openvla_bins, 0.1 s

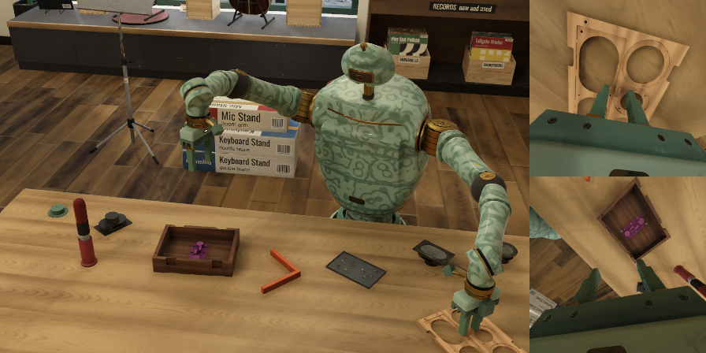R -185 -41 1688, -1 86 50, -54 42 -73, 64. L 513 380 1470, 0 87 50, 89 -23 39, 30. Base. Camera 1089, 1 -87 -50

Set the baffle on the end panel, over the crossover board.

128 128 128 128 128 128 149 128 128 128 128 128 128 70 128 128 128
